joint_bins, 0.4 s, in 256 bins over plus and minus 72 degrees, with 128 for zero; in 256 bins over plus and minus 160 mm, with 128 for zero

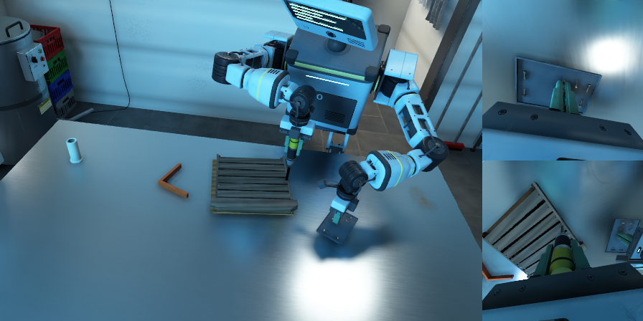R joints 128 19 -93 101 99 -88 81, 465 -35 186, 0 0 -100, 0 100 0, 32. L joints 96 32 -77 87 71 -89 127, 556 179 15, 0 -1 -100, -97 25 0, 2. Torso joints 377. Base. Camera 1493 109 937, -74 -24 -63, -36 93 7

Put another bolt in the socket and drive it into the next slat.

127 128 127 128 127 129 128 34 128 131 136 133 137 128 128 7 128 128 128 128
